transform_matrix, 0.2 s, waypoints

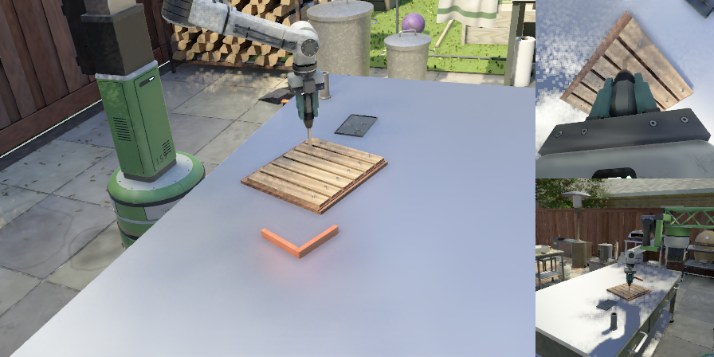R 703 -150 900, -1 0 -100, 78 62 -1, 31. Base. Camera 1340 -1515 1559, -44 75 -50, 89 45 -10
matrix: -0.621 0.784 -0.005 0.703 0.784 0.621 -0.002 -0.150 0.002 -0.005 -1.000 0.900; gripper: 0.031
base: 0.000 0.000 0.000

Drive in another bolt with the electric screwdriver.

matrix: -0.626 0.780 0.004 0.703 0.780 0.626 0.003 -0.150 0.000 0.005 -1.000 0.897; gripper: 0.000
base: 0.001 0.000 0.000
